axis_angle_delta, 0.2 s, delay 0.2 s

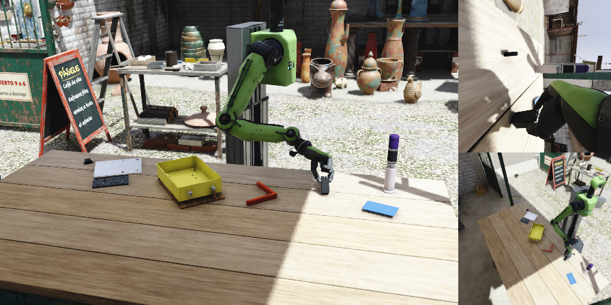R 470 -403 816, 44 -64 -63, 84 54 4, 12, tips 15 28 124, 15 66 125, 7 45 63, -10 43 55. Base. Camera 1070 -1986 1590, -51 78 -37, 84 54 -3

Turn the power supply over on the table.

position: -0.9 1.4 -0.8; rotation: -0.01 -0.01 1.00 2.2; gripper: 0.0; thumb: 0.2 1.0 -0.2; index: 0.2 -0.9 -0.2; middle: 0.0 -0.1 0.1; ring: 0.0 0.0 0.0
base: 0.0 0.0 0.0
